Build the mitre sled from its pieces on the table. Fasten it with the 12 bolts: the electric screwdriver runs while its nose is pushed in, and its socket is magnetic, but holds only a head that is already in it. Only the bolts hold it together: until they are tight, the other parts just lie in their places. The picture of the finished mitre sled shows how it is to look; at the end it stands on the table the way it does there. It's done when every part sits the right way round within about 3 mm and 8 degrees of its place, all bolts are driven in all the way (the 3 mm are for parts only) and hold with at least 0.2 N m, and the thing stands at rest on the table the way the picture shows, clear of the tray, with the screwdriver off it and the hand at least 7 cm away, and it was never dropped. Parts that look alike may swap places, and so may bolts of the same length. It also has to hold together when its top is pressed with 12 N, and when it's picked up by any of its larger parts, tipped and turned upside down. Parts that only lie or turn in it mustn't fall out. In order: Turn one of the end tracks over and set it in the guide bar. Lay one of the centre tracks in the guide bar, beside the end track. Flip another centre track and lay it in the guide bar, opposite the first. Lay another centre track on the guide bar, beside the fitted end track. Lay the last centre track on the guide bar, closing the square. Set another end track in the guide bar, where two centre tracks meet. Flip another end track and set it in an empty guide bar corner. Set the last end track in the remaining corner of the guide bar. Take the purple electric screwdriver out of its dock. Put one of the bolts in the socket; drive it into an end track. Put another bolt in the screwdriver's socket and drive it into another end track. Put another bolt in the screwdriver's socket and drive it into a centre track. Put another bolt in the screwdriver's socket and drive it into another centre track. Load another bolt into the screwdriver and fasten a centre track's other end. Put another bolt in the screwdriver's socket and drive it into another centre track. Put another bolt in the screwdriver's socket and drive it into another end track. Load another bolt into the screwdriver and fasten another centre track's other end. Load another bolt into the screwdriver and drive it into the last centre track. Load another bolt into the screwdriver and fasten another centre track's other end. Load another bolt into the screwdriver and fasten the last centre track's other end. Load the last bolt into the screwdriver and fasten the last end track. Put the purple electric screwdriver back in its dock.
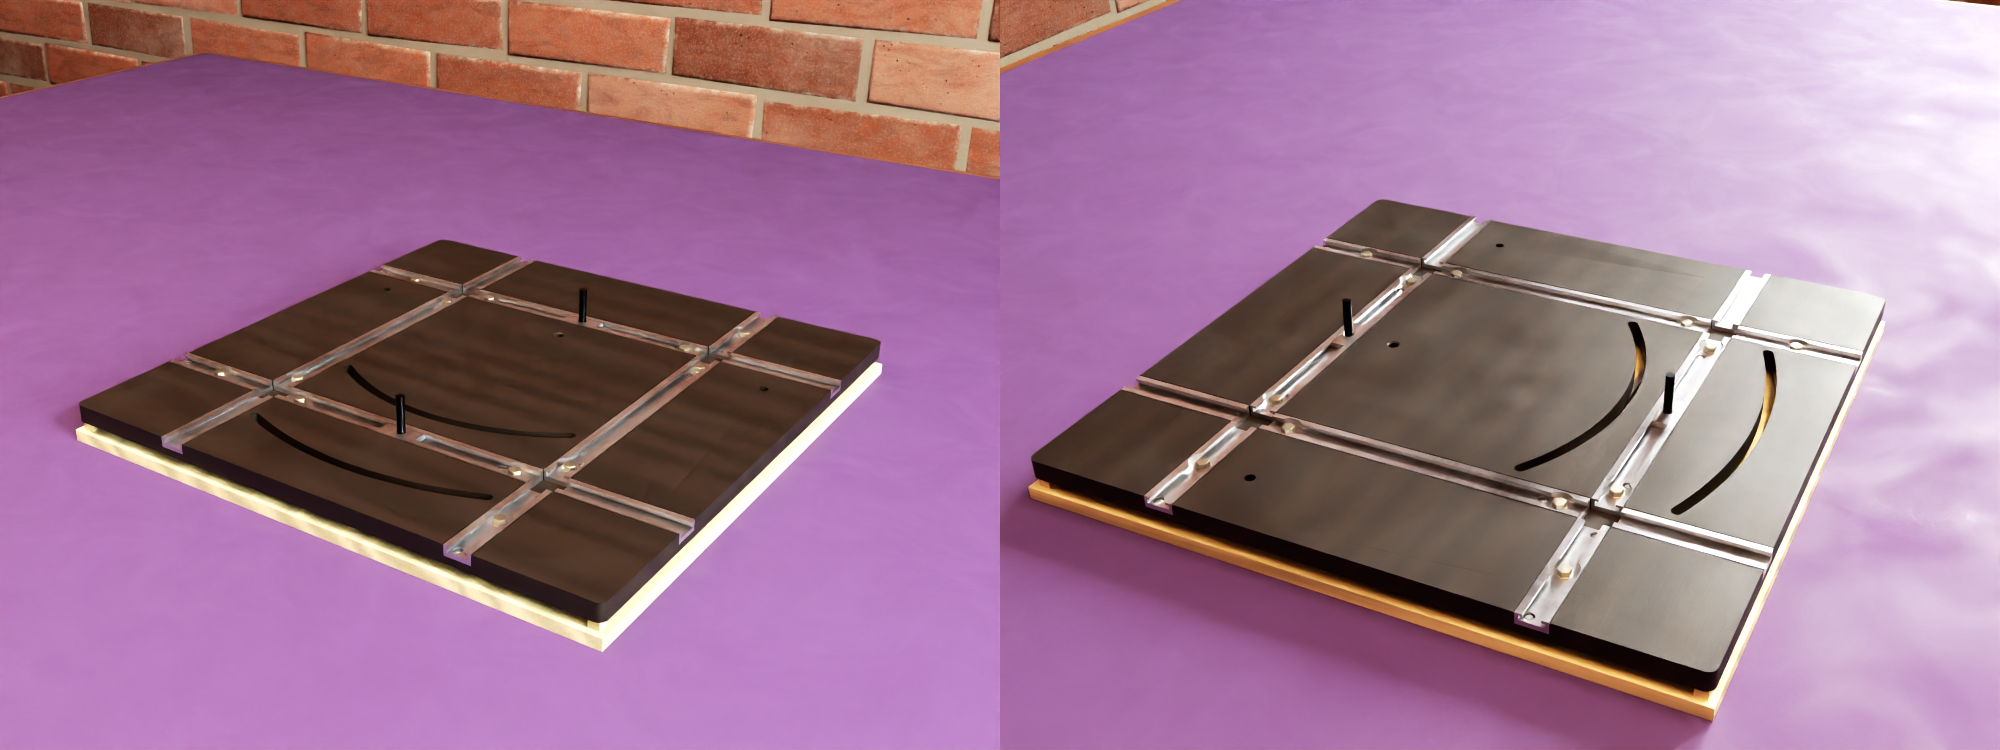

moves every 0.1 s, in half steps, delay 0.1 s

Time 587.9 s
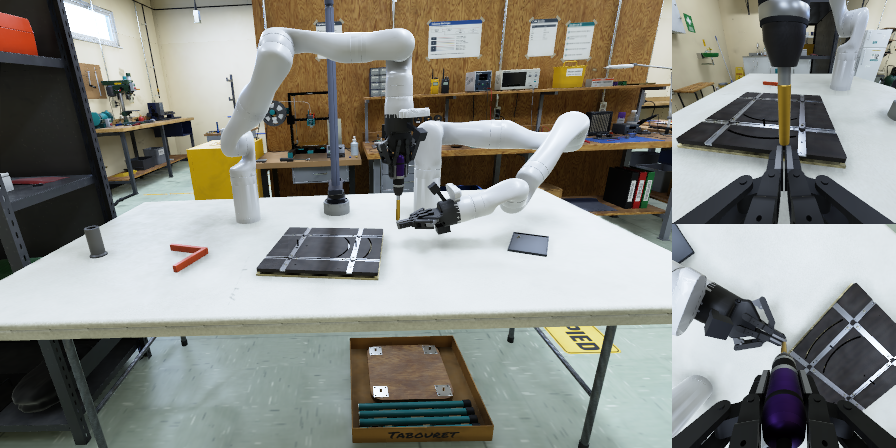C519 R541553504500600499414499449031e463473511 L544591504403522502502499600001e678536542

R500500500500500500500
R500496500500494500500
R500496500500480500500
R500500500500474500500
R500506500500482500500
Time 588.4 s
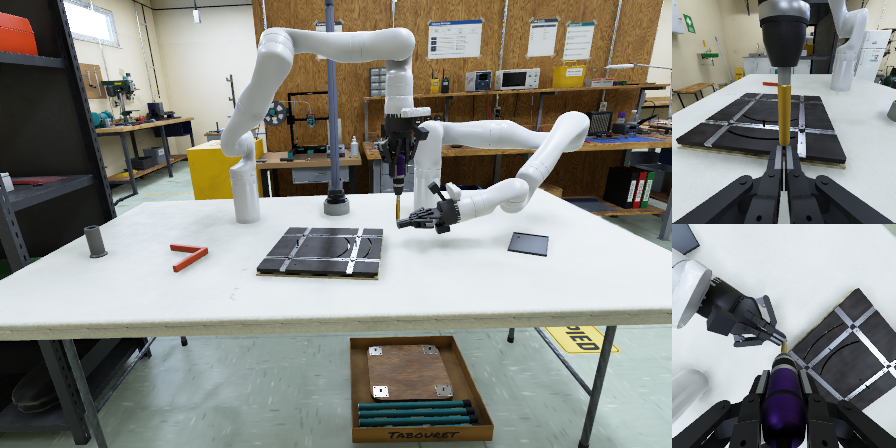C519 R541553504500600499419499441031e463474511 L544591504403522502502499600001e678536542

R498508500
hold
hold
R500502500
R500502500
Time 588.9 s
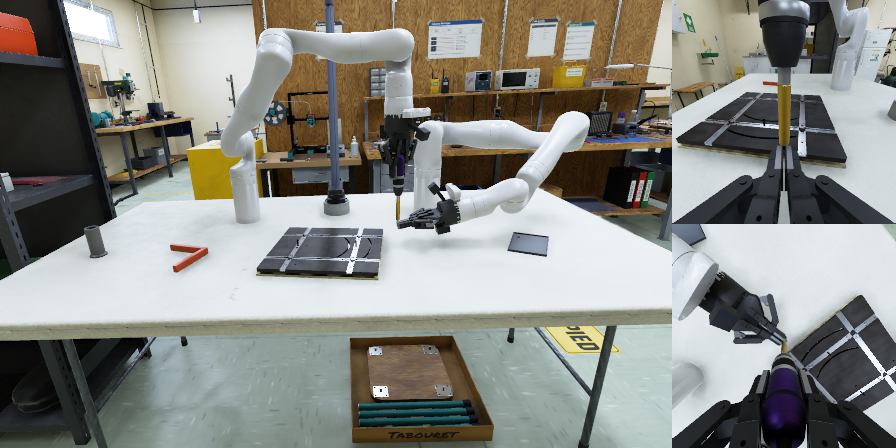C519 R541554504500600499423500437031e462474511 L544591504403522502502499600001e678536542

R500502500
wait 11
R498500500
R498496500
hold
hold
hold
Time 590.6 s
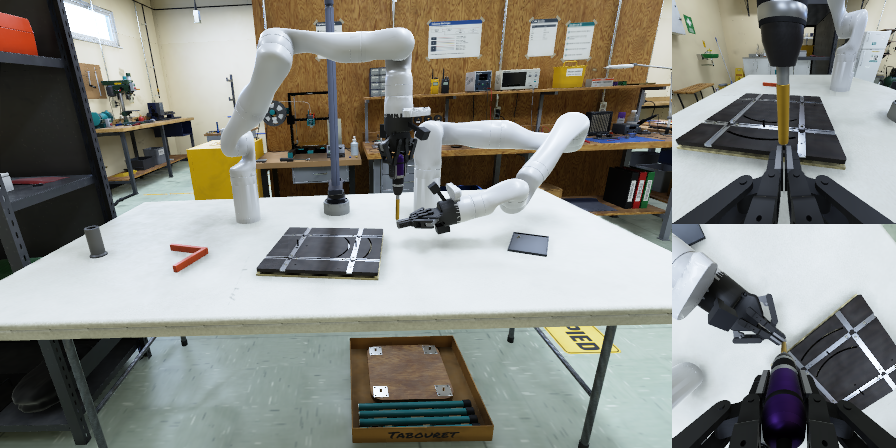C519 R541553504500600500422499437031e462474511 L544591504402522502502499600001e678536543

R500502500
hold
R500502502
hold
R500502500
R500504500
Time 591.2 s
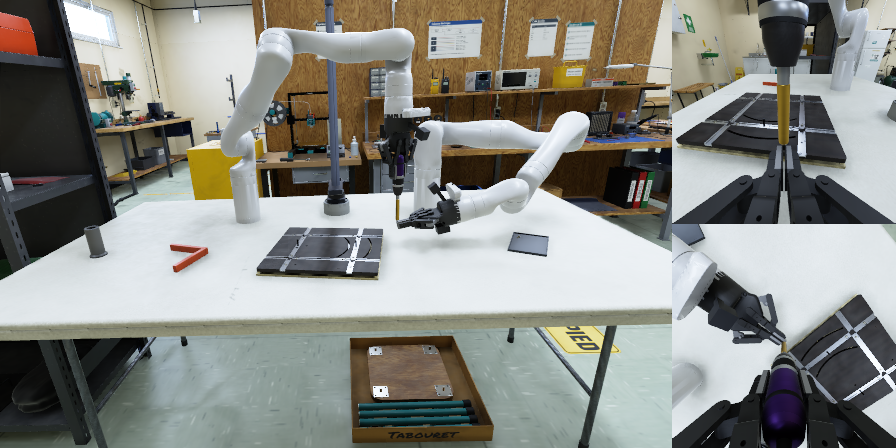C519 R541553504500600499422499437031e462474511 L544591504403522502502499600001e678536542

R500506500
R498508500
hold
R500502500
R500498500
R500498502500512500500
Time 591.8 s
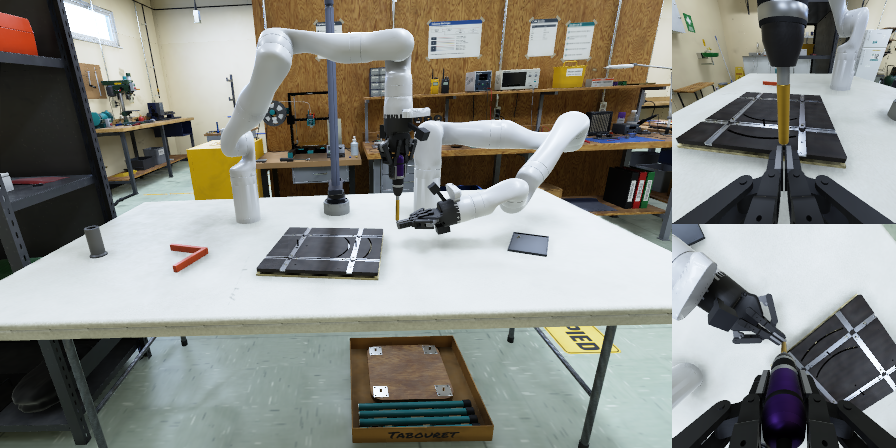C519 R541554504500600499422500437031e462474511 L544591504403523502502499600001e678536542

R500500500500526500500
R500502500500524500500
R500506500500512500500
R500508500
hold
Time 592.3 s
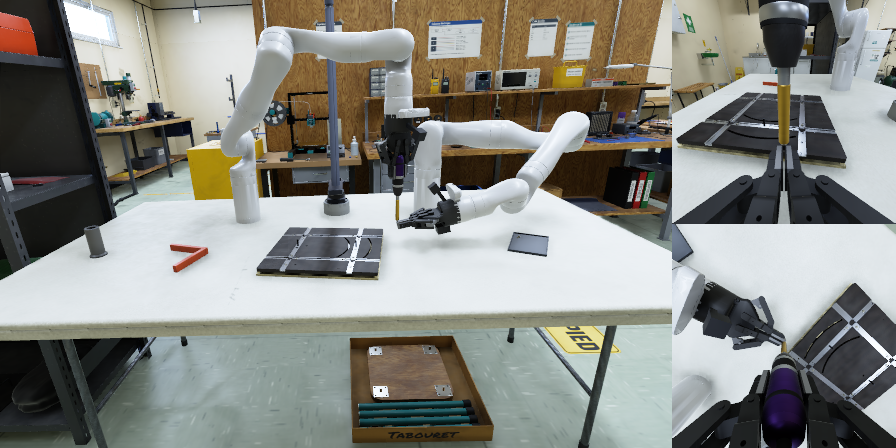C519 R541554504500600499414499449031e462473512 L544591504403522502502499600001e678536542

R500502500
R500496500
R500496500500512500500
R502498500500526500500
R502502500500524500500
